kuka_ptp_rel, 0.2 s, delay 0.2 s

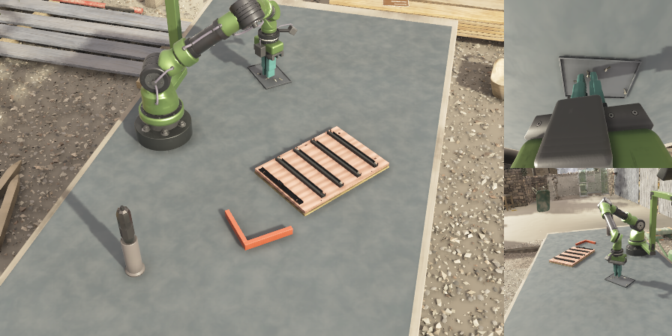R joints -15 53 62 103 -74 70 -157, 224 365 30, 0 -1 -100, -82 57 0, 11. Camera 716 -1380 1203, -23 71 -66, 96 29 -2

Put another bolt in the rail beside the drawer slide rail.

PTP_REL {A1 -0.45, A2 0.63, A3 -0.54, A4 -0.35, A5 -0.32, A6 -0.42, A7 0.27}
